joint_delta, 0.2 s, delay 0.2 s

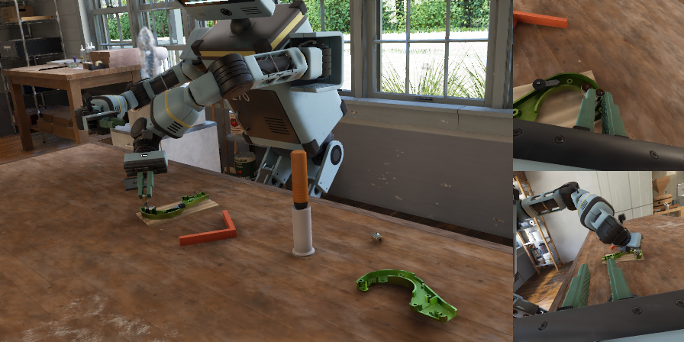R joints 70 60 -47 92 -22 67 -92, 497 -229 944, 0 100 0, 100 0 0, 26. L joints 123 2 -123 74 -122 89 128, 645 124 822, 53 59 -61, 74 -67 -1, 11. Torso joints 365. Base. Camera 1334 1262 1264, -67 -68 -30, -70 71 -7

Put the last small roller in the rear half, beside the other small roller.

R501500500500499500500499 L495496503492503496496489 B500500500
